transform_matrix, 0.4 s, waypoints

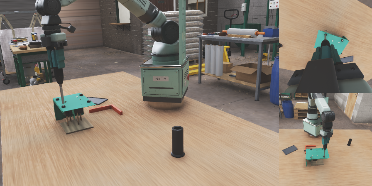R 339 445 300, -2 0 -100, 97 -25 -2, 34. Camera -294 1335 479, 30 -91 -29, -95 -30 -5
matrix: 0.253 0.967 -0.016 0.339 0.968 -0.253 0.003 0.445 -0.001 -0.016 -1.000 0.300; gripper: 0.034

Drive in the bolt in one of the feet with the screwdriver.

matrix: 0.253 0.967 -0.016 0.339 0.968 -0.253 0.002 0.444 -0.002 -0.016 -1.000 0.296; gripper: 0.024
